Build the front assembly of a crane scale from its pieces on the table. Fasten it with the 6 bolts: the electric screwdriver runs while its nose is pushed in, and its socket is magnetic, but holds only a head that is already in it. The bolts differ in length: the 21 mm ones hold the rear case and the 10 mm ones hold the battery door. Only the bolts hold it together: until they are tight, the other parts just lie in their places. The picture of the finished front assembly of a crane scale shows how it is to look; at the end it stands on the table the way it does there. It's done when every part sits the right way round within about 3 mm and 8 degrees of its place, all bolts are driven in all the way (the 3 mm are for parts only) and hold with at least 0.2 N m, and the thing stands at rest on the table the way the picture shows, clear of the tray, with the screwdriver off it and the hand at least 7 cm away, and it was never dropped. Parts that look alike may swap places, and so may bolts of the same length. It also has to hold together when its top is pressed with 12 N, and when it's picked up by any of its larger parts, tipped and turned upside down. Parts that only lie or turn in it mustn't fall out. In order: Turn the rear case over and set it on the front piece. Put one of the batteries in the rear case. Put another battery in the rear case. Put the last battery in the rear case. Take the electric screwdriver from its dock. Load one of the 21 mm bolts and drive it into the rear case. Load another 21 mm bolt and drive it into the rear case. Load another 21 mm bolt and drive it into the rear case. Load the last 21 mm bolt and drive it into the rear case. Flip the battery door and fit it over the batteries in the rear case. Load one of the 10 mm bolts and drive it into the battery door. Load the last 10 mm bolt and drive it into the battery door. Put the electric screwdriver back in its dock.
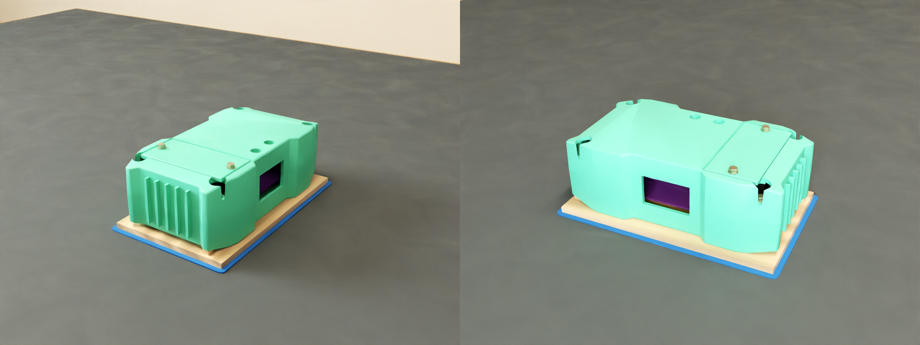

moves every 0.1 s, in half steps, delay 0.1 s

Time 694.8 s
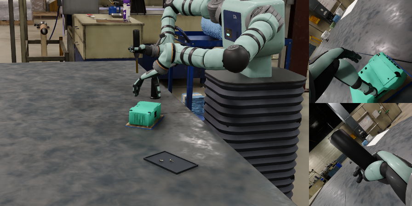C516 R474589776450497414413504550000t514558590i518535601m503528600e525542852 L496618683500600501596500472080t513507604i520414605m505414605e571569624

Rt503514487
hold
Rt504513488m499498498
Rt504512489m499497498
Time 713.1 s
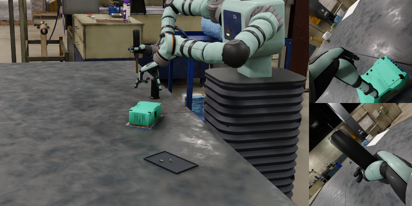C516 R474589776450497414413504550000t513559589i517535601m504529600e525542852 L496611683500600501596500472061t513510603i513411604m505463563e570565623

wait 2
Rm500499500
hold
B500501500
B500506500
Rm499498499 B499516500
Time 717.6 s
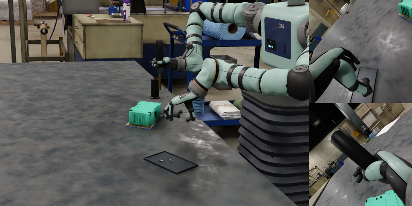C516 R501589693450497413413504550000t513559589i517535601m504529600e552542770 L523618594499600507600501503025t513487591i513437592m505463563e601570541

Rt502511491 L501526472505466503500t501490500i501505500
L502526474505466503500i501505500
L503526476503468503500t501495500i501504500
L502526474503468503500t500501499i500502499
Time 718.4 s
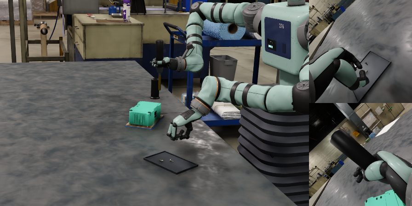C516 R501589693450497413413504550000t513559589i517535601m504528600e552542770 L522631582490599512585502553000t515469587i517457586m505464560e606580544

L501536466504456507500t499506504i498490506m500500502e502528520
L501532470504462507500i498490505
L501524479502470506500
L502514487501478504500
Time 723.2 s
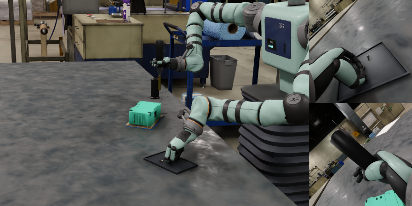C516 R501589693450497413413504550000t513559589i517535601m504529600e552542770 L518645576480598510558503582000t516466589i517455590m506463554e604592554

Li500505498
Lt500496499i501504499
L502494499
L502486499t500496498
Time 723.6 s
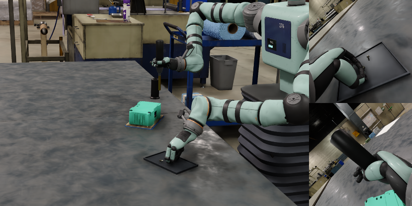C516 R501589693450497413413504550000t513559589i517535601m504529600e552542770 L518645576480598510558503582000t515466589i516455590m506462553e604592554

L504480501t500495498i501505498m500501501
L504478501t500494497i500506497e496490493
L502482499
L502490499m500500499
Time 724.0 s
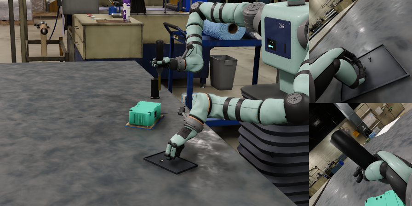C516 R501589693450497413413504550000t513559589i517535601m504529600e552542770 L518642576480598510558503582000t515466590i516455591m506463553e604590553

hold
hold
Lt501494497
hold
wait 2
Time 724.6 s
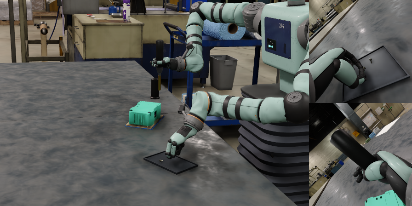C516 R501589693450497413413504550000t513559589i517535601m504529600e552542770 L518642576481598510558503582000t515466590i516455591m506463552e604590553

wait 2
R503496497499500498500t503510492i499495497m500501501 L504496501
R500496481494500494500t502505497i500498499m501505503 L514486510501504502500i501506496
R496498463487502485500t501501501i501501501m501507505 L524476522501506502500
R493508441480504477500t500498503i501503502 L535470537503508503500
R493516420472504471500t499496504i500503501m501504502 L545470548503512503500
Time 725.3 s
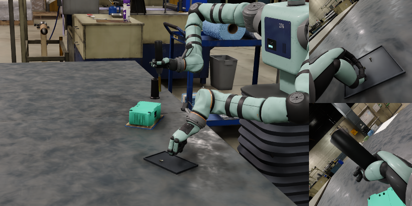C516 R501589689450495414414512550000t514558590i518536602m504531602e550543768 L520639579480597510560504580000t515466590i516455591m506463552e606590552

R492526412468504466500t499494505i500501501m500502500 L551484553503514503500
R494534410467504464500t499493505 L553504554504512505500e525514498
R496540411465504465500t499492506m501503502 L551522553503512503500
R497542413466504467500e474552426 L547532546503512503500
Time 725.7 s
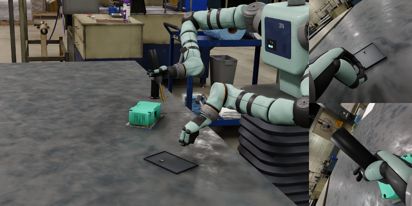C516 R498595671445487417422543545000t514556592i519539604m504532602e542554755 L531636590478596515567504574000t515466590i516455591m506463552e611593551

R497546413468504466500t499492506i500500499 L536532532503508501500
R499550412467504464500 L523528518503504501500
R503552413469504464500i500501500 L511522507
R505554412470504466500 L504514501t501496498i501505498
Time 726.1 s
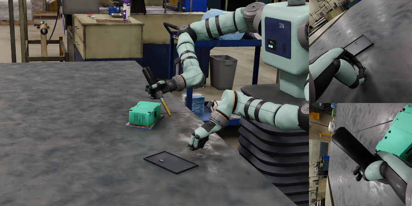C516 R497606651439481424438572532000t514556593i519539603m505533603e538566739 L538644598477596517571504570000t515466590i516455591m506463552e616597552

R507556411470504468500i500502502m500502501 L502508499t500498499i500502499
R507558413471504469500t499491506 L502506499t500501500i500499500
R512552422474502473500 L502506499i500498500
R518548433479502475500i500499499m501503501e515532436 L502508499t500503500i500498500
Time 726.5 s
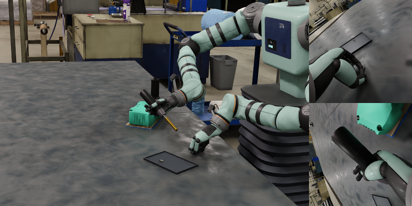C516 R497619632431479431458590514000t514555593i519541605m504533603e540578722 L539646598477596518571504570000t515466589i516455591m506463552e617597553

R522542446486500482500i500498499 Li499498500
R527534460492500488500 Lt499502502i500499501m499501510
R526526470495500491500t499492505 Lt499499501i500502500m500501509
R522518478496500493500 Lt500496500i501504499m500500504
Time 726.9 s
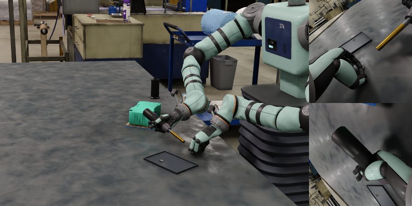C516 R502629620428479434470596502000t515555594i520540604m505533603e544585711 L539646598477596518571504570000t516467588i516454590m505463555e617597553

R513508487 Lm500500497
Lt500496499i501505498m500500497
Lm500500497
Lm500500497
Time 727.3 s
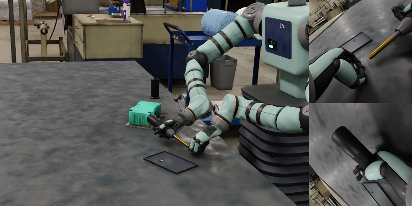C516 R505632617427480435473596500000t515555594i520540604m505533603e546588708 L539646598477596518571504570000t516466588i517455590m505464557e617597553

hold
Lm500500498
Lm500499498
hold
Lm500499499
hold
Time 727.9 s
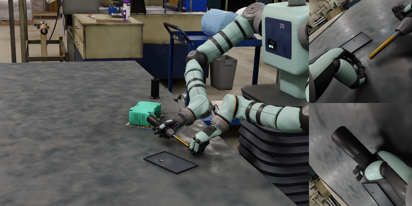C516 R504632617427480434473596500000t515555594i520540604m505533603e546588708 L539646598477596518571504570000t516466588i517455590m505462553e617597553

hold
Rt499492505
hold
hold
hold
hold
hold
hold
Li500504499
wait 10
Ri499499499
hold
hold
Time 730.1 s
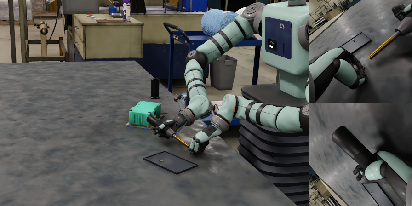C516 R504632617427480434473596500000t515555594i519539604m505533603e546588708 L539646598477596518571504570000t516466588i516455590m505462553e617597553

Ri500501501
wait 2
R502498499i499499499m501504502
R504500494502496499500
R509502489505492503500
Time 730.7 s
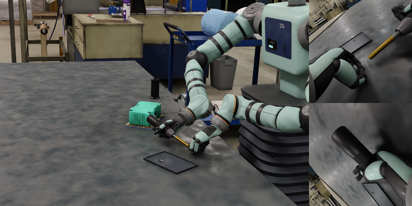C516 R505632617427480434473596500000t515555594i519540604m505533603e546588708 L539646598477596518571504570000t516466588i516455590m505462553e617597553

R509502489507494502500t500492505i500501501
R509502489504496501500
R510502491503496501500
R508502493i500499500
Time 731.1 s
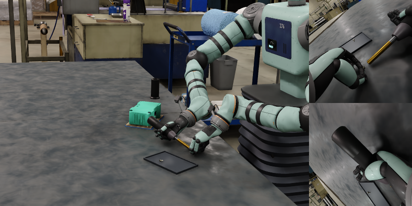C516 R506633614430481431472596502000t514555593i519540604m505533603e546587706 L539646598477596518571504570000t516466588i516455590m505462553e617597553

R505500496502500499500
hold
hold
hold
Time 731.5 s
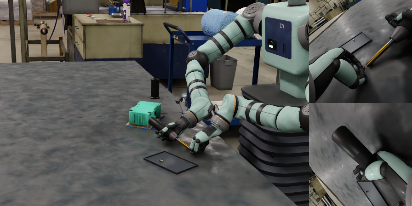C516 R507634613431482430471596503000t514555594i519541605m504533603e546587705 L539646598477596518571504570000t516466588i516455590m505462553e617597553

hold
Ri499498499
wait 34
R502498499
R503496497
R506496494
R504496494
R503496497
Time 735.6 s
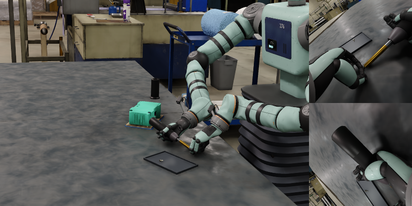C516 R508634612431482430472596503000t514555594i519540604m504533603e546588705 L539646598477596518571504570000t516466588i516455590m505462553e617597553

R503496497
R505496496
R505496496
R507498496
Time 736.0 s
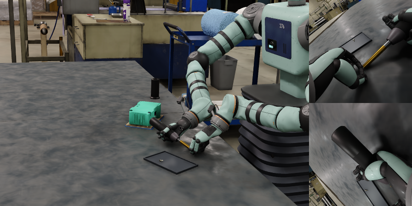C516 R508634612431481430471596503000t514555594i519540604m504533603e547588704 L539646598477596518571504570000t515466588i516455590m505462553e617597553

R508498493
R508496493
R508496493
R510498492
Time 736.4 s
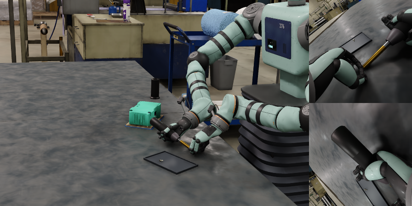C516 R509633611432481430471596503000t514555594i519540604m504533603e547588704 L539646598477596518571504570000t515466588i516455590m505462553e617597553

R510498492
R508496493
hold
Lt501498501i500502500
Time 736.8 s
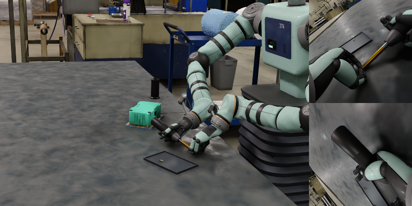C516 R510633610432481429471596503000t514555594i519540604m504533603e547588703 L539646597477596518571504570000t515466588i516455590m505462553e617597552

R506498494 Lt501499501i500501500m500500502
R508498493
Lm500500503
hold
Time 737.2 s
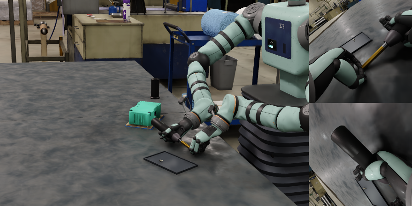C516 R510633610432481429471596503000t514555594i519540604m504533603e547588703 L539646597477596518571504570000t515466588i516455590m505463555e617597552

R508498493
hold
hold
hold
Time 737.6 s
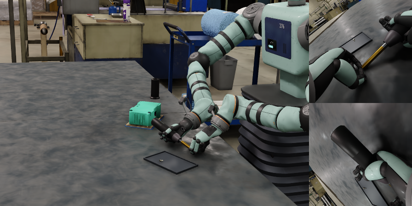C516 R510634610432481429471596503000t514555594i519540604m504533603e548588703 L539646597477596518571504570000t515466588i516455590m505463556e617597552

R509496495
Lt502499501
hold
R508498493
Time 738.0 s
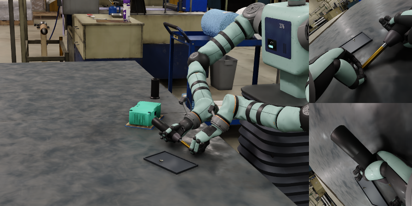C516 R510633610432481429471596503000t514555594i519540604m505533603e547588703 L539646597477596518571504570000t515466588i516455590m505463556e617597552

hold
hold
hold
hold
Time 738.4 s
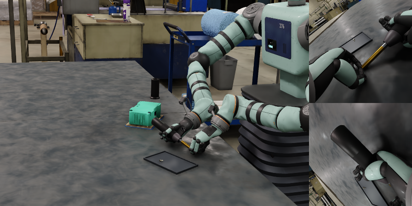C516 R510633610432481429471596503000t515555594i519540604m505533603e547588703 L539646597477596518571504570000t515466588i516455590m505463556e617597552

hold
R505498496
R502498499
R503498501 Lt501500500i500501500
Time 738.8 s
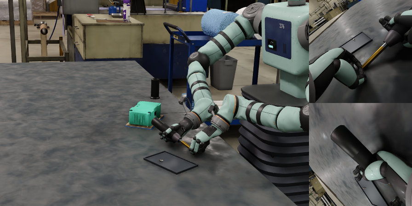C516 R510633610432481429471596503000t515555594i519540604m505533603e547588703 L539646597477596518571504570000t515466588i516455590m505463556e617597552

R503498501 Lt500501500i500499500
L499504503
L501500504t500502501i500498501
L501496502t500503501i499497501
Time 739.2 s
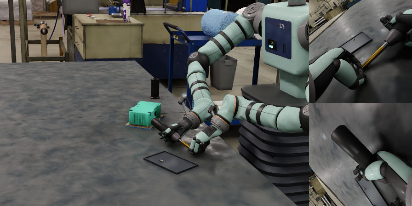C516 R510634610432481429471596503000t514555594i519540604m504533603e547588703 L539647597477596518571504570000t515466587i516454589m505463556e617597552

L499494503t500504501i499496501
L499494503t500504501i499496500
Lt502504501i500498500
R504494501 L501494502
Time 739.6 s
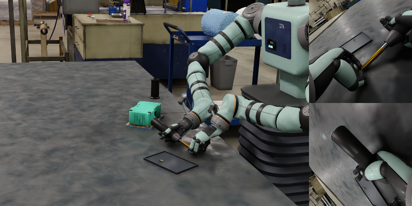C516 R510634610432482429472596503000t514555594i519540604m504533603e547588703 L539646597477596518571504570001t513470588i515450590m505462556e617597552

R501494504 L501494502t501500500
R497494505 L501492502t500499500
R494492508 L501490502t500500501i500499501m500501502
R495492510 L503490501m500501504
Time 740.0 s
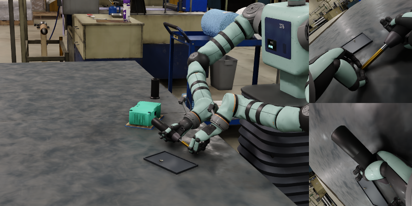C516 R510633610431481430471596502000t514555594i519540604m504533603e547589703 L538645597477596518571504570002t515471588i515450590m505463556e617597553

R496492508 L503488501t500502502m500501504
R496492508 L501488502i499499500m500500504
R494490508 L501490502i499499501e492492496
R491488511 L503492501
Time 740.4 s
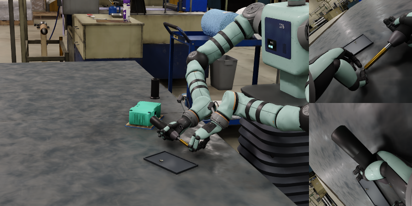C516 R508632612431481430471596502000t514555594i519540604m504533603e546588705 L538643597477596518571504570004t515473590i515448591m505464561e617597552

R490486514 L503494501
R493488511
hold
hold
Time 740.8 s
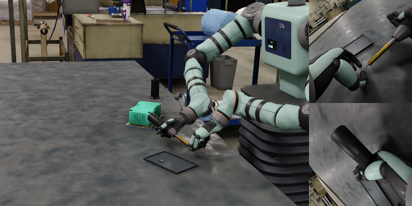C516 R506630614431481430472596502000t514555594i519540604m504533603e545586707 L539643597477596518571504570005t515473590i515448592m505464562e616596552

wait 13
Ri499498499
hold
hold
Ri500499500
hold
hold
R499490511503500501500i499498499
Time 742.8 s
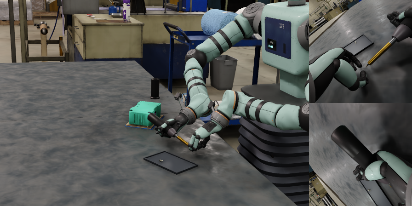C516 R506630614431481430471596502000t514555594i519540604m504533603e545586707 L538643597477596518571504570005t515473590i515448592m505464562e616596552

R493480523506500506500
R485466539513498513500
R478452554518498517500e471462541
R475440565522498522500i500499500 L497490509500502500500
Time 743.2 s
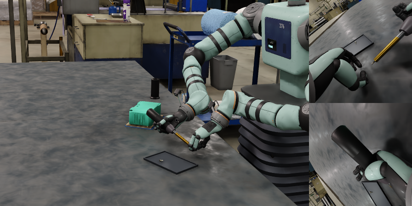C516 R504627618432481429466594507000t514555594i519539604m504533602e543584712 L539643597477596518571504570005t515473590i515448592m505464562e616596552

R472432570525498525500 L490478520501506502500
R471428573526498527500 L478466535504512505500
R474428576526498529500i499498499 L467458553506518506500
R475432578529498531500 L459456566506522506500e447490519
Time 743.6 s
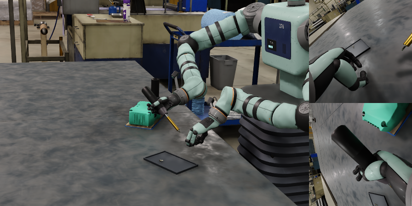C516 R498613633437483424450584523000t515555594i520540604m504533602e537572724 L536639602477595520574504567005t515473590i515448592m505464562e613596553

R474434580530498532500 L452462572507524508500
R473436578530498532500e498436558 L448466578509526510500e442484528
R475436578531498532500 L446466581509528510500
R477442579532498534500 L447468583509528510500
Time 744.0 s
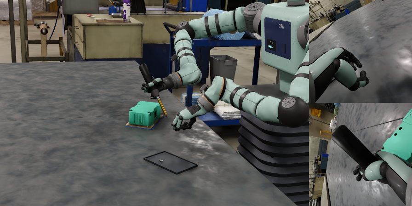C516 R493600650442486419432563538000t514555594i519539604m504533602e535559738 L525631618476592530585505553005t515473590i515448592m505464562e601594558

R482452580533498536500 L450468584511526509500e443480538
R484464579533498536500 L448468584511528507500
R481476578532498534500 L446470585511528507500
R481490571529498531500 L446476585513528506500
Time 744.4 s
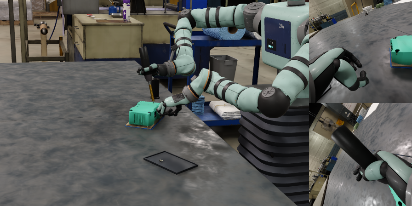C516 R488590668447492416419532548000t514555594i519539604m504533602e539548751 L513625637478589541594507534005t515473590i515448592m505464562e589590567

R484504566528498527500e514486525 L446484587513528506500e447470555
R490514547519498519500 L448498580513526506500
R497516522509500510500 L453516570512524504500
R503512503 L465524554510518505500
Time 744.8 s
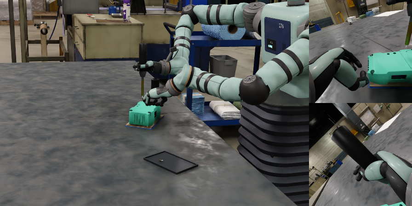C516 R484592682449498414414506551000t514555594i519539604m504533602e542545758 L500622656485584552599509515005t515473590i515448592m505463562e577584579

L478520535508512504500
L489512518505508503500
L497502505
hold
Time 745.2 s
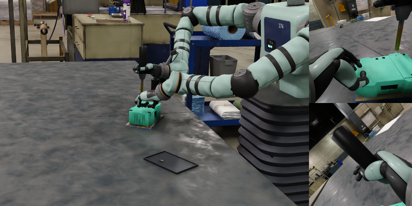C516 R484594682449498414414505551000t514555594i519539604m504533602e542546757 L494627665489581558599510504005t515473590i515448592m505463562e573582588

R502496499
hold
hold
hold
hold
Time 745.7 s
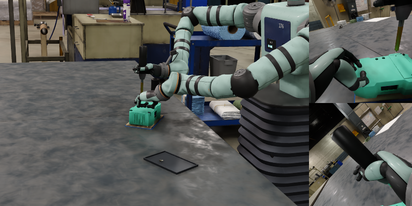C516 R484594682449498414414505551000t514555594i519539604m504532602e542546757 L494627665489581558599511504005t515473590i515448592m505463562e573582588

hold
hold
hold
hold
hold
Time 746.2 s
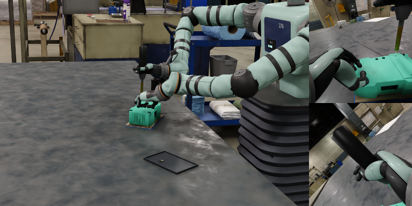C516 R484594682449498414414505551000t514555594i519539604m504532602e542546757 L494627665489581558599511504005t515473590i515448592m505463562e573582588

hold
hold
hold
hold
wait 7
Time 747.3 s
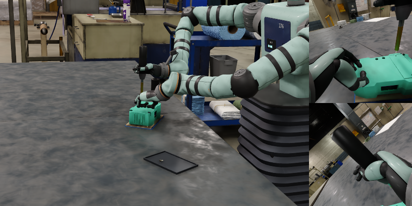C516 R484594682449498414414505551000t514555594i519539604m504532602e542546757 L494627665489581558599511504005t515473590i515448592m505463562e573582588

hold
hold
hold
hold
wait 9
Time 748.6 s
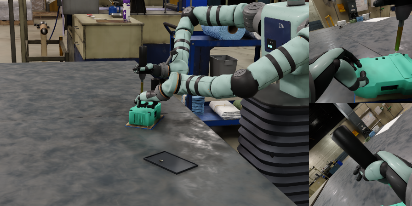C516 R484594682449498414414505551000t514555594i519539604m504532602e542546757 L494627665489581558599511504005t515473590i515448592m505463562e573582588

hold
hold
hold
hold
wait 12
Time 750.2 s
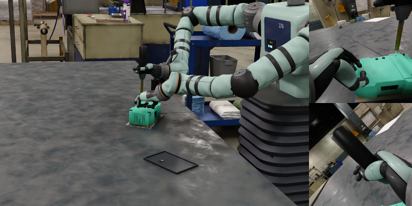C516 R484594682449498414414505551000t514555594i519539604m504532602e542546757 L494627665489581558599511504005t515473590i515448592m505463562e573582588

hold
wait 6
R503500501
R503504501i500499500
R502506499
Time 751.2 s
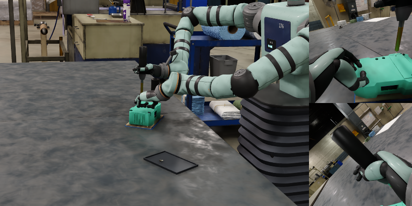C516 R484595683449498414414505551000t514555594i519539604m504532602e542547757 L494627665489581558599511504005t515473590i515448592m505463562e573582588

R502504499
R504500499i499498499
hold
hold
hold
